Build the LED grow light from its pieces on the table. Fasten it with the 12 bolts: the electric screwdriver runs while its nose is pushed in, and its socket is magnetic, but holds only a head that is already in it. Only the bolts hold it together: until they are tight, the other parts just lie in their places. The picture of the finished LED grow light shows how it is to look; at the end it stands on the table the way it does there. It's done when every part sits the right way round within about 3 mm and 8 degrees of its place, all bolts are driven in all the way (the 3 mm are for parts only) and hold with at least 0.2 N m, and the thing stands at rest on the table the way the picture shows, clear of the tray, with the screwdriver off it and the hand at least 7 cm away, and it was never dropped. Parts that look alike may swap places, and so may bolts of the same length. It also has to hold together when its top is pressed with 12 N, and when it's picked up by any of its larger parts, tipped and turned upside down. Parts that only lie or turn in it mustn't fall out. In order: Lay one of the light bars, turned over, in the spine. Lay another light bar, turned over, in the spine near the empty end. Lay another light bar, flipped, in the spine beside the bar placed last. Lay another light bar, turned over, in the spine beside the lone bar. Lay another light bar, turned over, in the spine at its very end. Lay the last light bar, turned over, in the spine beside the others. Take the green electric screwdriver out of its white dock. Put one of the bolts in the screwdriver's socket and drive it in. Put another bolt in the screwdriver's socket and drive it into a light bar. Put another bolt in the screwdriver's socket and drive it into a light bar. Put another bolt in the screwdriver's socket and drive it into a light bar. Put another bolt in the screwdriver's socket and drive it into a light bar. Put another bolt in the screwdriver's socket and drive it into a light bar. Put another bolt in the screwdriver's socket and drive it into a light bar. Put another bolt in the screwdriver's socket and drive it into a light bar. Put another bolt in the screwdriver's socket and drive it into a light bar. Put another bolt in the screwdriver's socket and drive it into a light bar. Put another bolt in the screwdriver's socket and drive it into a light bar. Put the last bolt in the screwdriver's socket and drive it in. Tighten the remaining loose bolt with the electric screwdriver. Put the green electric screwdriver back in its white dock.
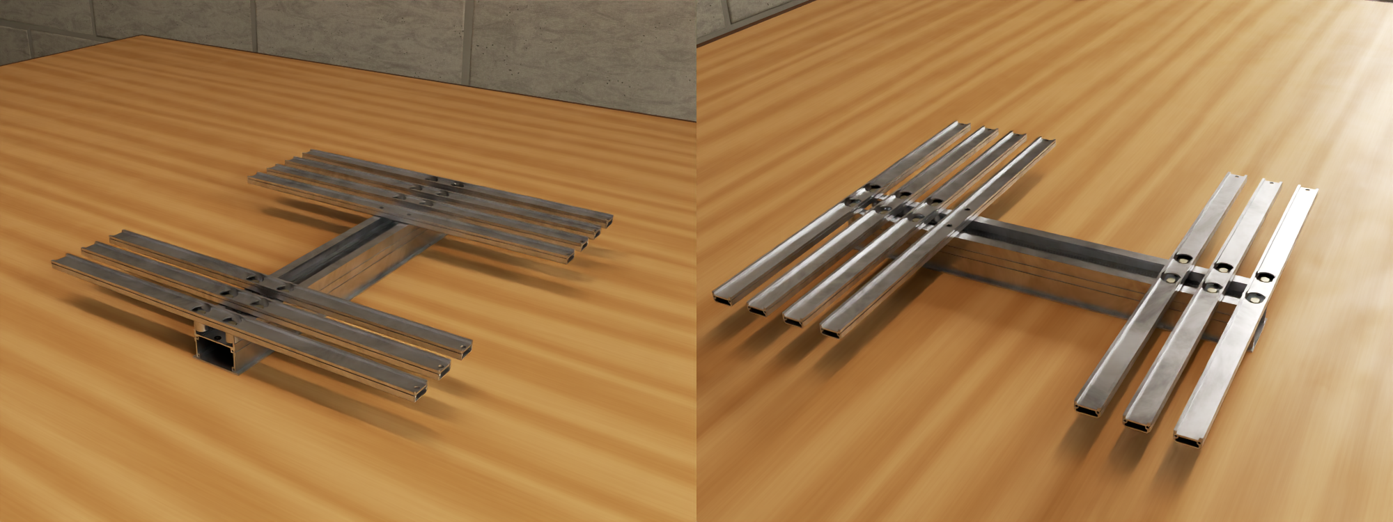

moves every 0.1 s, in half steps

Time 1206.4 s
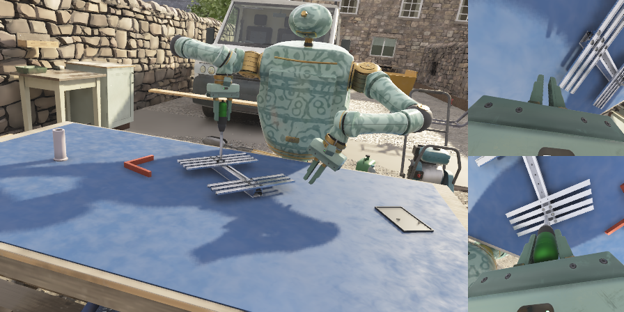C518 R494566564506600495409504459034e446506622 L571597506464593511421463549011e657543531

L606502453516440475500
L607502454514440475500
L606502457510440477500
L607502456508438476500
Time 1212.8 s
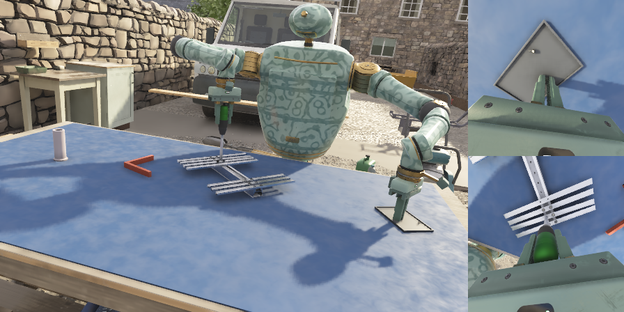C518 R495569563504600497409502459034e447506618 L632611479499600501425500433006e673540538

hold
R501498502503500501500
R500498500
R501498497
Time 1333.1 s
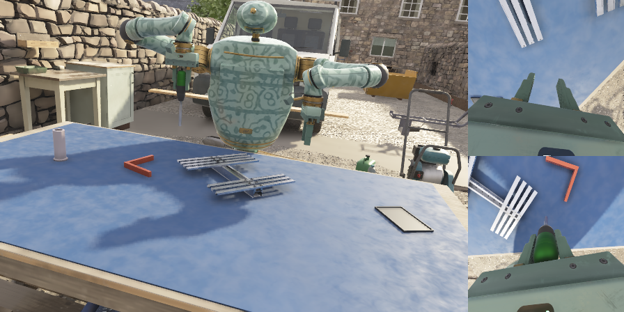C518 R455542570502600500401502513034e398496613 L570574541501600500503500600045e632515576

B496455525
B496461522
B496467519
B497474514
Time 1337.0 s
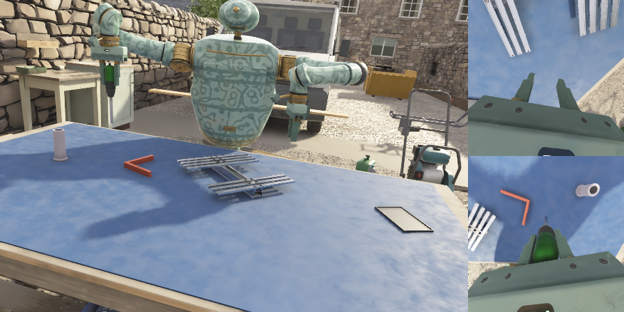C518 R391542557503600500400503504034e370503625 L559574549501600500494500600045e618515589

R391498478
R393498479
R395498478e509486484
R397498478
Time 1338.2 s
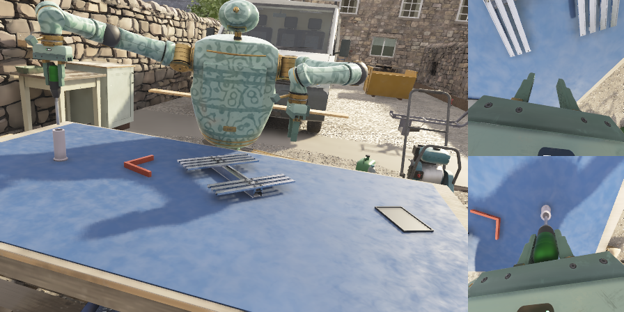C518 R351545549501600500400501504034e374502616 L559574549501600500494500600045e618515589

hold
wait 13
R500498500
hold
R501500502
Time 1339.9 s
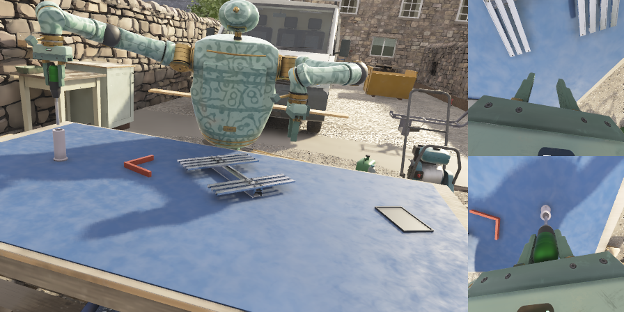C518 R351546548501600500400501504034e374502616 L559574549501600500494500600045e618515589

R501504502497500499500
R501506502
R501506502
R501510502
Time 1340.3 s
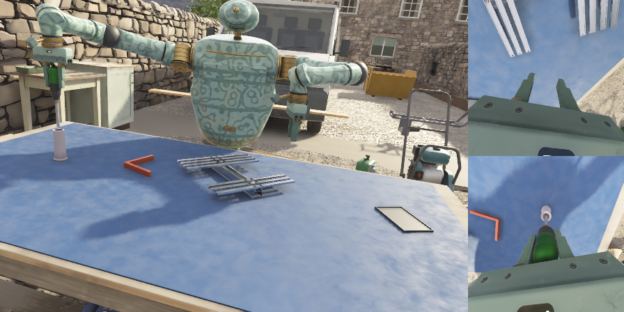C518 R351547549502600499400502504034e373503617 L559574549501600500494500600045e618515589

R501524502
R500536500
R500546500
R501552502
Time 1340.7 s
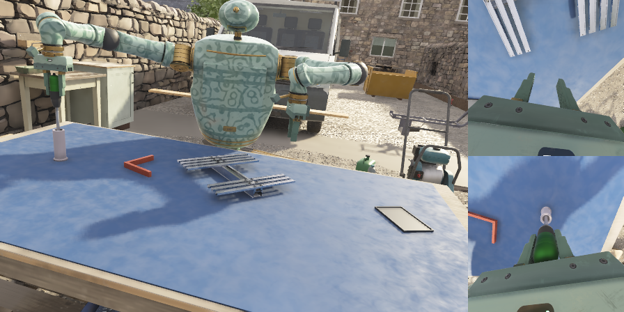C518 R351555548502600500400502504034e372506617 L559574549501600500494500600045e618515589

R501554502
R501554502
R501556502
R501552502
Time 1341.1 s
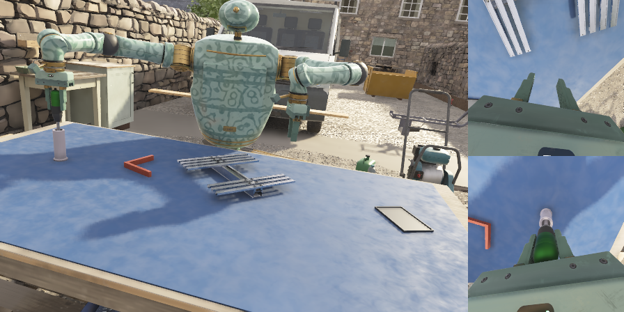C518 R351568548502600500400502504034e371511618 L559574549501600500494500600045e618515589

R501544502
R501532502
R501518502
R501506502
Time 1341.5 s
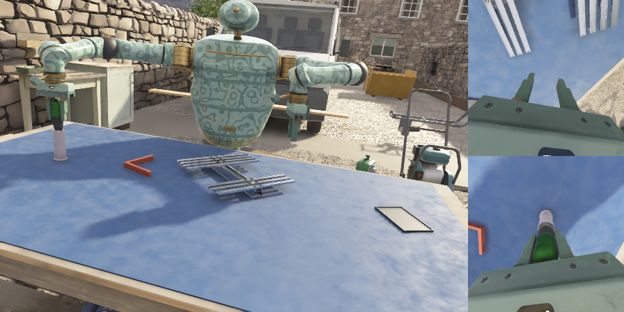C518 R351576549502600499400502504034e371514618 L559574549501600500494500600045e618515589

R501500502
hold
hold
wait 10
R501498502500500500528
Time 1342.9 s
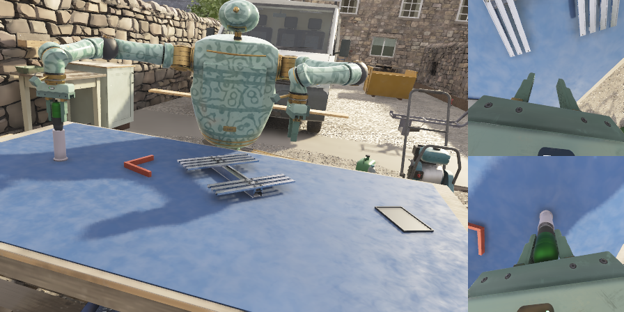C518 R351576549502600499400502504037e371514618 L559574549501600500494500600045e618515589

hold
hold
hold
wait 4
R500498500
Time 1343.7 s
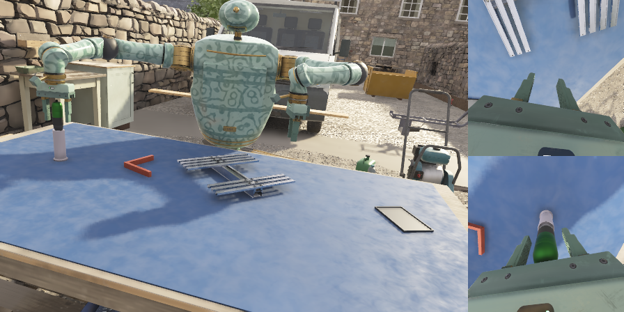C518 R351576549502600499400502504062e371514618 L559574549501600500494500600045e618515589

R500492500
R500476500
R501450502
R503424501
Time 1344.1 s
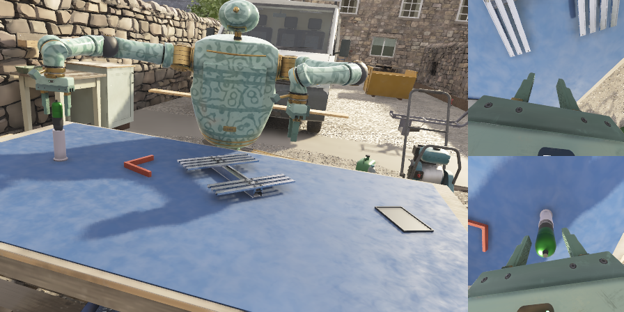C518 R351571549502600499400502504062e371512618 L559575549501600500494500600045e618515589

R502406499
R500400500
R501410502
R501430504
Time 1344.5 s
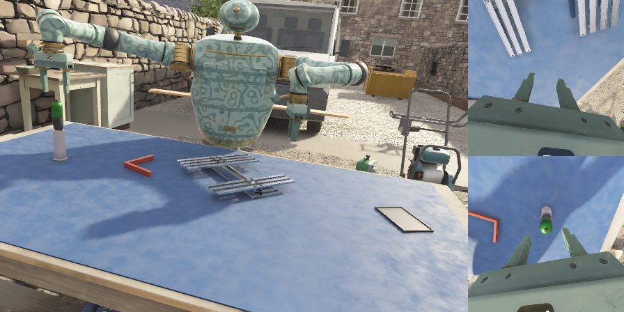C518 R351549549502600499400502504062e372505618 L559574549501600500494500600045e618515589

R501454502
R498478501
R500492500
hold
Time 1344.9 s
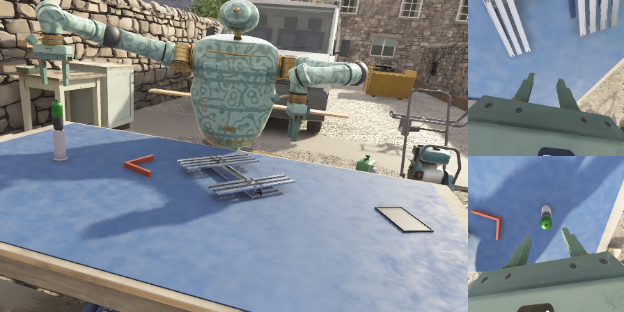C518 R351545549502600499400502504062e374502617 L559575549501600500494500600045e618515589

hold
hold
hold
hold
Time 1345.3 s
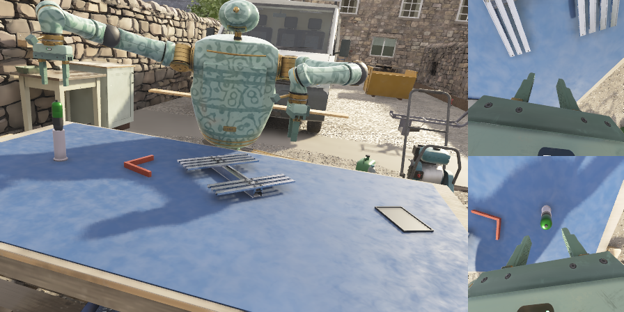C518 R351545549502600499400502504062e374502617 L559574549501600500494500600045e618515589

hold
hold
hold
hold
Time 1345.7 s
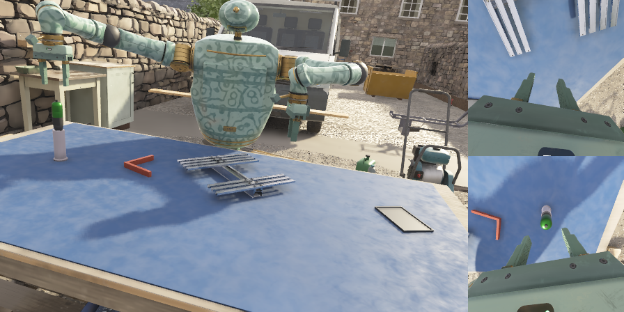C518 R351545549502600499400502504062e374502616 L559574549501600500494500600045e618515589

done
